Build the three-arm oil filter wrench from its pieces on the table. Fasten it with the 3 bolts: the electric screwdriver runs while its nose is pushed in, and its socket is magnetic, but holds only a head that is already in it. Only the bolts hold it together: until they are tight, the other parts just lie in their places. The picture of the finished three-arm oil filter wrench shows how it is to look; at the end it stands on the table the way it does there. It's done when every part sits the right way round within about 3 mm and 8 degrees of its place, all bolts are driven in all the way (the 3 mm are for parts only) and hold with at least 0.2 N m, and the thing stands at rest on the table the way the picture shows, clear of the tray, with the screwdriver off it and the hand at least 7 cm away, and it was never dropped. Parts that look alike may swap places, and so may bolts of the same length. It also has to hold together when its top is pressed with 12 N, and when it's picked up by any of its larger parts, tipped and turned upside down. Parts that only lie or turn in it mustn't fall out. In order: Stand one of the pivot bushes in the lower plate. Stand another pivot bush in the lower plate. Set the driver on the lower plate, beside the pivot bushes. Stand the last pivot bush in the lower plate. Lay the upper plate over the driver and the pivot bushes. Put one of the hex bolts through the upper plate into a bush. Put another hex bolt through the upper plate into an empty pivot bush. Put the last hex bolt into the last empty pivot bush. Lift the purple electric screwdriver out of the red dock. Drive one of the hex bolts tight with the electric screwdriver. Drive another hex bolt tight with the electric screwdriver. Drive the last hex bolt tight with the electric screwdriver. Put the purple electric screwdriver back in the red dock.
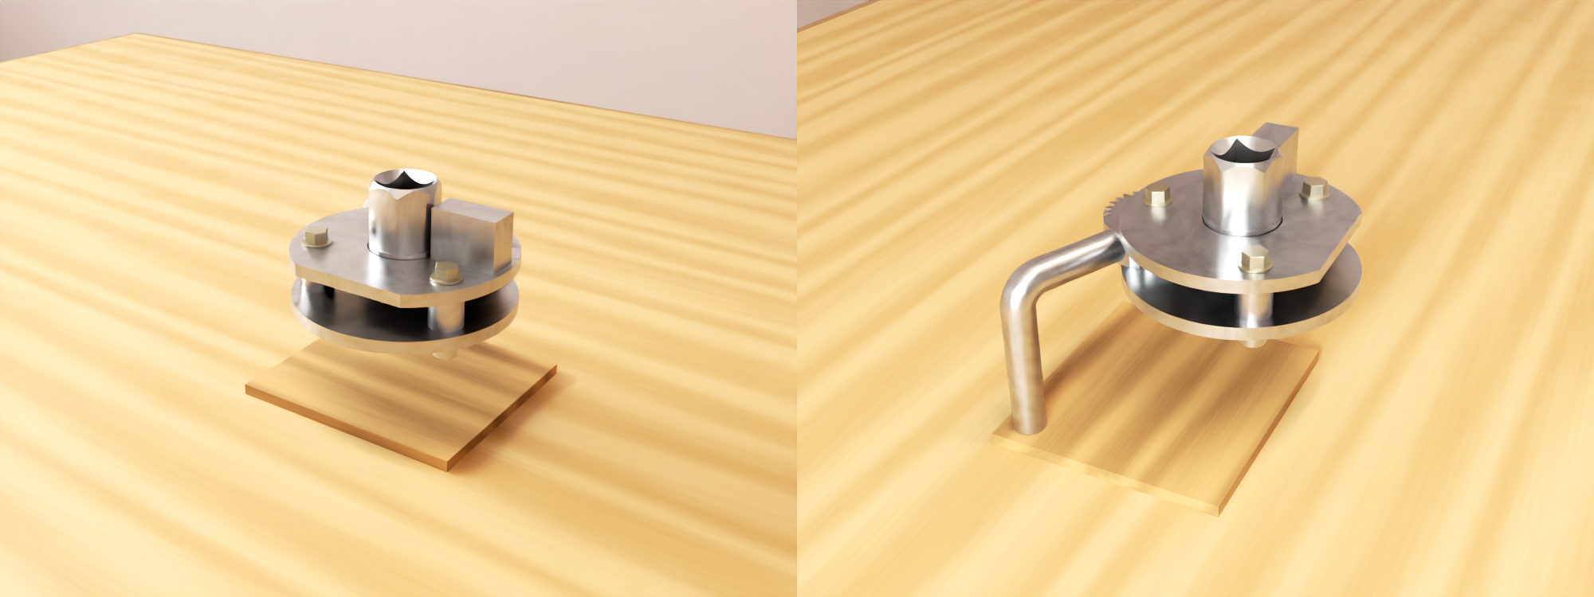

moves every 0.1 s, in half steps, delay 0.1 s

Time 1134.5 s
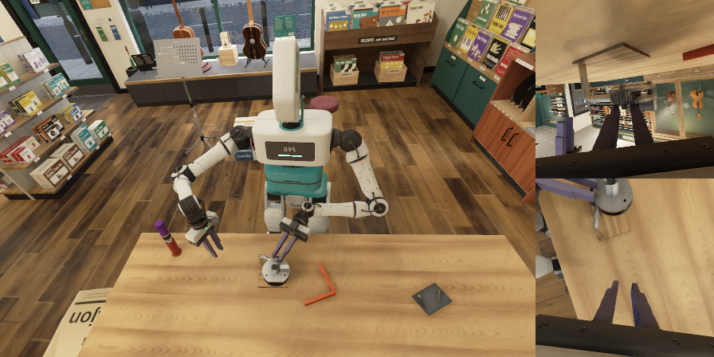C542 R427721387516599494450503414026e388677456 L487728383444514418583502444024e598718436

hold
hold
hold
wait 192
R509500499500502500500 L500490500
R526500498500504500500 L503468499
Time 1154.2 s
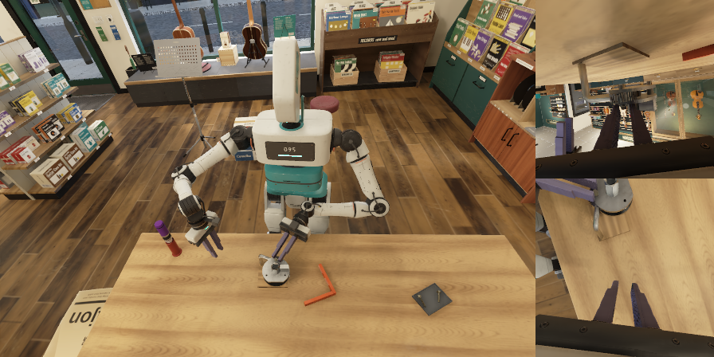C542 R427721387516599494449503414026e388677456 L487728383444515418583502444019e598718436

R547500496501514503503 L517452493503500499500
R570496497503532505500 L545450485508500496500
R587494496505546506496e537490451 L571460481514500494500e569444482
R592492495506554506500e541474444 L592476481522498490500
R592494495507558504492e546464441 L604494483528498486500
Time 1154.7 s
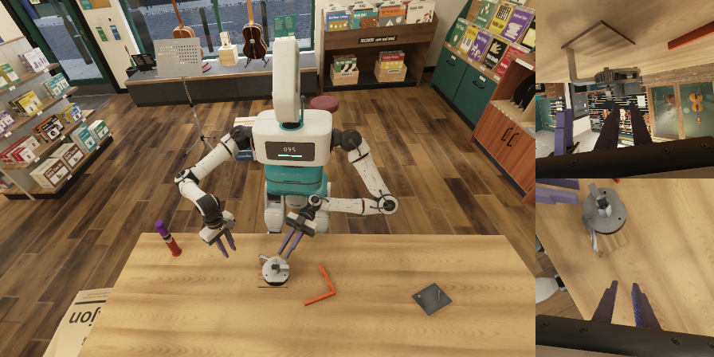C542 R445720386510599493428503431029e396675444 L499717380445524420583504444019e612706432

R590498493507558504500e554464444 L606504483532500485500
R587502490507560504500e562470444 L604508483535498484500
R588504494508560502500e564474449 L603510484535498482500
R589508499506556500496 L605514487535498482504
R589512499506552500500 L609516486533496481500
